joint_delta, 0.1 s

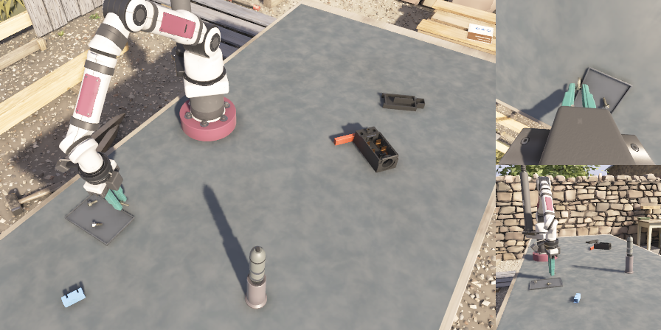R joints 130 47 93 -18 61 -118, -257 -299 40, 12 17 -98, -45 -87 -20, 13. Camera -66 -1007 880, 13 67 -73, 98 -18 0

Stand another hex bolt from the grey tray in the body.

R446500509538540573487
